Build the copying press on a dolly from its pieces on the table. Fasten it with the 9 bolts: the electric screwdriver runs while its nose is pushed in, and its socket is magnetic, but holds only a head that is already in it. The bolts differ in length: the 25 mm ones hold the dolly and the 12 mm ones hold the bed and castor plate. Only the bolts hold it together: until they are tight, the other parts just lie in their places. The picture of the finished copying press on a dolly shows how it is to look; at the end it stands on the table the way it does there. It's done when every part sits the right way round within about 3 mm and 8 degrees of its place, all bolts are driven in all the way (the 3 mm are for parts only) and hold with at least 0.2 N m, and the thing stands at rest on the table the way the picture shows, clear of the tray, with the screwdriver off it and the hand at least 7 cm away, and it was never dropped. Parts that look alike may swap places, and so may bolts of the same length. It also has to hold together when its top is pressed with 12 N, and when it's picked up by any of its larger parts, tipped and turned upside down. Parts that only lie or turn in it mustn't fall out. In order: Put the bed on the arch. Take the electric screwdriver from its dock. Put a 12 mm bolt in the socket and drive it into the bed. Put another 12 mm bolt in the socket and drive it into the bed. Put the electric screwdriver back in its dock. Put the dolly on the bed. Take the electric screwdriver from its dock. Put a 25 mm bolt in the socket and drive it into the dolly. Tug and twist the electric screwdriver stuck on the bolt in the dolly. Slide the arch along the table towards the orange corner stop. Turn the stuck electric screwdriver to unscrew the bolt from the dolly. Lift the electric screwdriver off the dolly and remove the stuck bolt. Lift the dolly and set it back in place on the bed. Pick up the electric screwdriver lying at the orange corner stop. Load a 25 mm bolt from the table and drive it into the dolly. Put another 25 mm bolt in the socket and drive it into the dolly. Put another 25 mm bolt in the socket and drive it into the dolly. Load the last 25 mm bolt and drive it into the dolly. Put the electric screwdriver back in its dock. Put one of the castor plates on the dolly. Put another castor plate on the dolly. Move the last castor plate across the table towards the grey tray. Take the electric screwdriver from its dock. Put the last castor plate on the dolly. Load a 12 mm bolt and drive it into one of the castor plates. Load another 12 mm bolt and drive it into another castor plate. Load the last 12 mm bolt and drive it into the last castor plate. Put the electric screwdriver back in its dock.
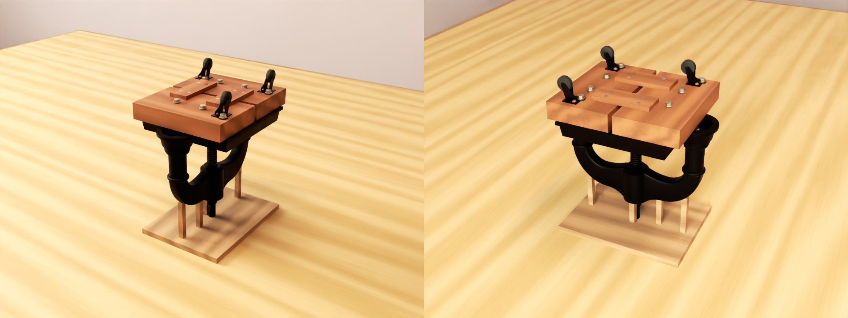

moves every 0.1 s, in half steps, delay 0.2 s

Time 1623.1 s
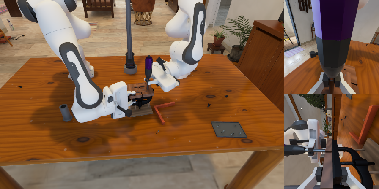C539 R494629411589500546500600500034e405531442 L507612419412513454453492588010e566501497

hold
hold
L493498501501502501500
hold
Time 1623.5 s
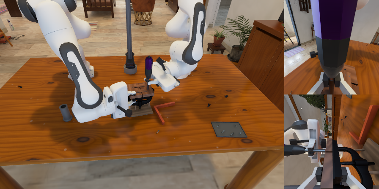C539 R494629411589500546500600500033e405532442 L507612419412512453452492588010e566501497

L494500503
hold
hold
hold
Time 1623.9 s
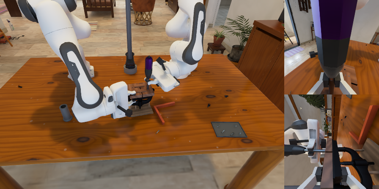C539 R494629411589500546500600500034e405531442 L507612419412513454453491588010e566501497

hold
hold
hold
hold
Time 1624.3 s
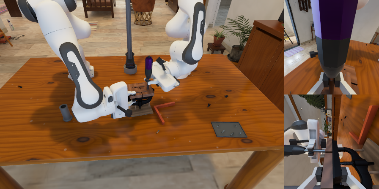C539 R494629411589500546500600500034e405531442 L507612419412513454453491588010e566501497

hold
hold
hold
hold
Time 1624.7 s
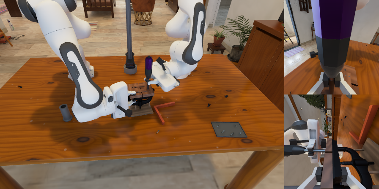C539 R494629411589500546500600500034e405531442 L507612419412512454453491588010e566501497

hold
hold
hold
hold
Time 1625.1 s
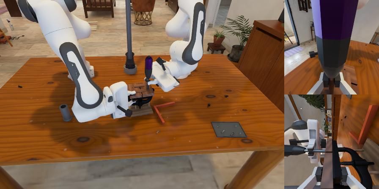C539 R494629411589500546500600500034e405531442 L507612419412513454453491588010e566501497

hold
hold
hold
hold
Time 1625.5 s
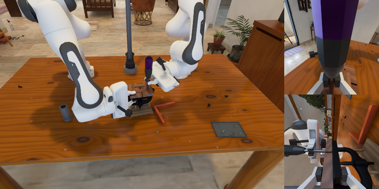C539 R494629411589500546499600500034e405531442 L507612419412513455453491588010e566501497

hold
hold
hold
hold
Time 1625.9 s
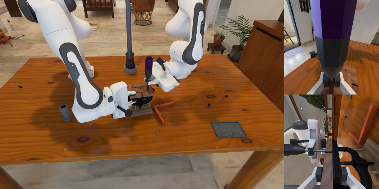C539 R494629411589500546500600500034e405531442 L507612419412513454453491588010e566501497

R501498499500500500500
hold
hold
hold
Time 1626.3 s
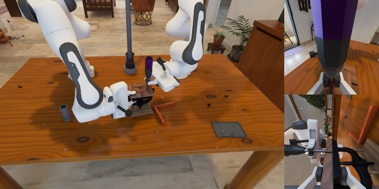C539 R494629411589500546500600500034e405532442 L507612419412513453452491587010e566501497

hold
L494498503501504501519
hold
hold
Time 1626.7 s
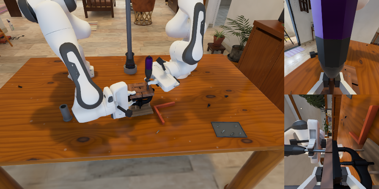C539 R494629411589500546500600500034e405532442 L507612419412513454453491588010e566501497

L499500499
L500500500500500500500
L500500500500510500500
L500500500499520501500
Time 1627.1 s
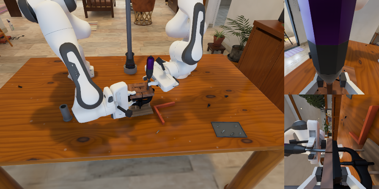C539 R494629411589500546500600500034e405532442 L506612419412512455453491588029e566501497

L500500500499534501500
L499500504500546503500
L499498504499552504500
L501500504499554504500
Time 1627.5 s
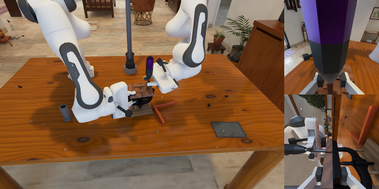C539 R494629411589500546500600500034e405532442 L506612420405511472471491595029e567502493

L501500504500554503500
L503502503500554503500
L501500504499554504500
L501500504499554504500
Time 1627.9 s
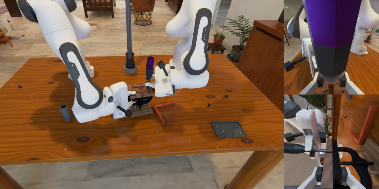C539 R494629411589500546500600500034e405532442 L506612421401509511510491599029e571507481

L501500504500554503500
L501500504500554503500
L501500504500554503500
L501500504500554503500
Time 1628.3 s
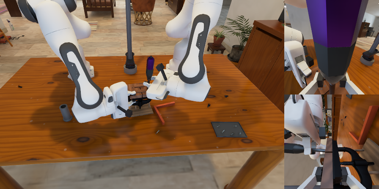C539 R494629411589500546500600500034e405532442 L507612422413507549548492587029e573514469

L503502503500554503500
L503500503500552503500
L501500501500544503500
L499500501500534503500
